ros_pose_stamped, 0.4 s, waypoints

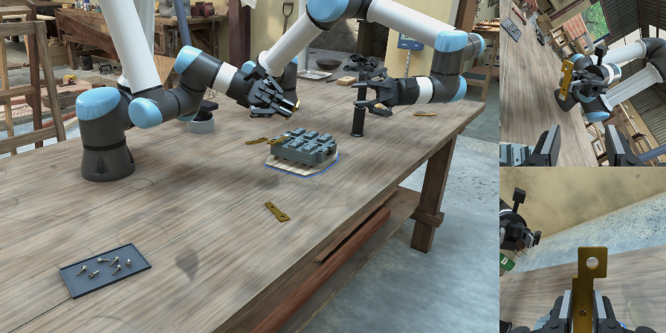R 469 -134 208, 77 49 -41, 23 -80 -55, 17. L 594 44 231, -61 -79 0, -39 30 87, 40. Camera 1072 -979 520, -59 69 -42, 76 65 1
right_pose: {position: {x: 0.4695, y: -0.1342, z: 0.2083}, orientation: {x: -0.838, y: 0.031, z: -0.447, w: 0.311}}
right_gripper: {position: 0.0173}
left_pose: {position: {x: 0.5942, y: 0.0439, z: 0.2312}, orientation: {x: 0.589, y: -0.393, z: -0.049, w: 0.705}}
left_gripper: {position: 0.0402}

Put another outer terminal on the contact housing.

right_pose: {position: {x: 0.4928, y: -0.0392, z: 0.2147}, orientation: {x: -0.747, y: 0.052, z: -0.431, w: 0.504}}
right_gripper: {position: 0.0077}
left_pose: {position: {x: 0.5941, y: 0.0438, z: 0.2311}, orientation: {x: 0.588, y: -0.393, z: -0.049, w: 0.705}}
